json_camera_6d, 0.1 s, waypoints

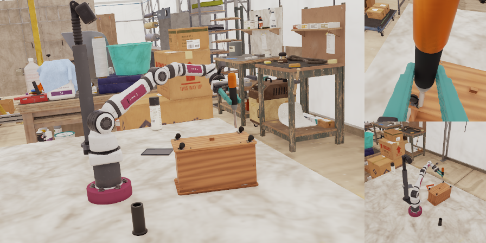R 207 -82 1631, 35 58 -73, -93 17 -31, 29. Camera 608, -8 -97 -22
{"arm": {"position": [0.207, -0.082, 1.631], "rotation": [0.061, -0.795, -0.604, -0.934, 0.168, -0.314], "gripper": 0.029}}

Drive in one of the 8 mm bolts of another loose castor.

{"arm": {"position": [0.206, -0.075, 1.634], "rotation": [0.060, -0.792, -0.608, -0.935, 0.168, -0.311], "gripper": 0.000}}
